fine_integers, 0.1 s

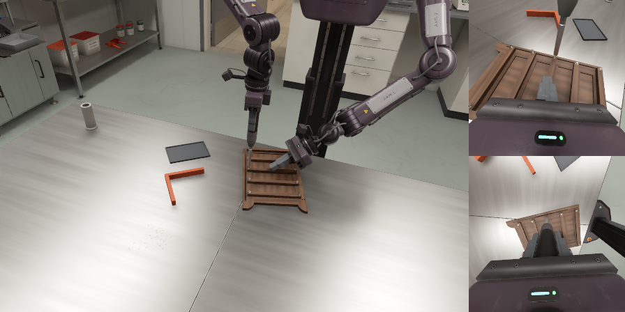R 471 -170 960, 0 -2 -100, -99 -16 1, 31. L 446 -89 795, 40 -72 -56, -87 -49 0, 0. Base. Camera 1320 39 1490, -76 -23 -60, -32 95 4
47123,-17001,95991,23830,-20267,121,3118,44590,-8894,79492,20900,-12257,11049,0,0,0,0

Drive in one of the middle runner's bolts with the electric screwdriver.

47125,-17094,95671,23846,-20287,8,0,44297,-8476,78271,21169,-12409,10742,0,-1,-2,2
